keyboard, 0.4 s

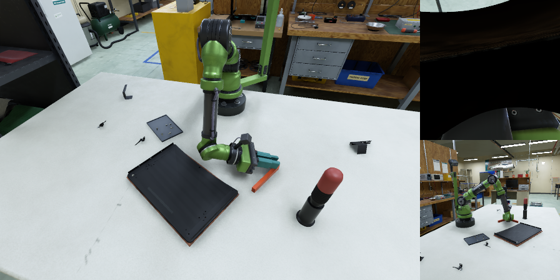R 194 505 424, 96 27 -2, 2 0 100, 12. Camera 542, -2 69 73, 100 2 0

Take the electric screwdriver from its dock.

> a1 r5 z2
